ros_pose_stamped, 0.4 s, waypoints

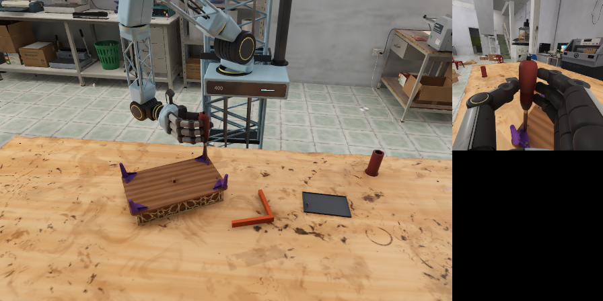R 486 -82 201, 50 86 2, 86 -50 -1, 28, tips 0 -28 176, 30 24 178, 0 24 178, -30 22 178. Camera 1359 60 702, -83 -6 -56, -8 100 2
pose: {position: {x: 0.4863, y: -0.0817, z: 0.2009}, orientation: {x: -0.609, y: -0.347, z: -0.617, w: 0.358}}
gripper: {position: 0.0284}
thumb: {thumb_x: 0.0000, thumb_y: -0.0275, thumb_z: 0.1758}
index: {index_x: 0.0303, index_y: 0.0243, index_z: 0.1777}
middle: {middle_x: 0.0000, middle_y: 0.0242, middle_z: 0.1783}
ring: {ring_x: -0.0303, ring_y: 0.0217, ring_z: 0.1778}

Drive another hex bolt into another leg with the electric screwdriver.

pose: {position: {x: 0.4863, y: -0.0817, z: 0.1969}, orientation: {x: -0.610, y: -0.346, z: -0.616, w: 0.359}}
gripper: {position: 0.0145}
thumb: {thumb_x: 0.0000, thumb_y: -0.0048, thumb_z: 0.1679}
index: {index_x: 0.0303, index_y: 0.0094, index_z: 0.1721}
middle: {middle_x: 0.0000, middle_y: 0.0121, middle_z: 0.1743}
ring: {ring_x: -0.0303, ring_y: 0.0125, ring_z: 0.1748}
